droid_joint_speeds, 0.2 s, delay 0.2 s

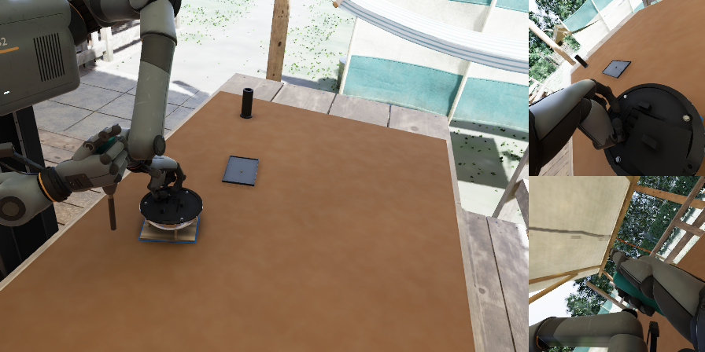R joints 6 58 -30 123 35 22 111, 517 -105 1084, -1 95 32, 98 -4 17, 0, tips 69 94 78, 24 36 85, 6 25 70, -12 22 63. L joints 112 18 -127 84 -71 80 -18, 471 65 823, 4 7 -100, -1 -100 -7, 3, tips 17 -33 108, 25 -61 109, 6 -44 75, -13 -40 67. Torso joints 607. Base. Camera 1046 -617 1478, -35 76 -55, 87 48 10

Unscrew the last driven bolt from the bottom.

[0.00, 0.00, 0.00, 0.00, 0.00, 0.00, 0.00, 1.00, 0.000, 0.000, 0.000, 0.000, 0.000, 0.000, 0.000, 0.000, 0.000, 0.000, 0.000, 0.000, 0.00, 0.00, 0.00, 0.00, 0.00, 0.00, 0.00, 1.00, 0.000, -0.019, 0.002, -0.001, 0.026, -0.001, 0.000, 0.000, 0.000, 0.000, 0.000, 0.000, 0.000, 0.000, 0.000, 0.00]
